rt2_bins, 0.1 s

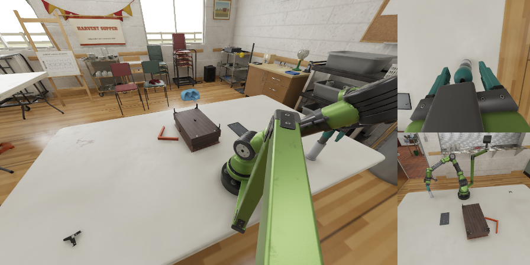R -336 -304 164, -20 -31 -93, -84 55 0, 70. Camera 16 421 561, 33 -73 -60, -91 -41 0

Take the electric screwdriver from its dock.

0 127 127 126 128 128 128 64
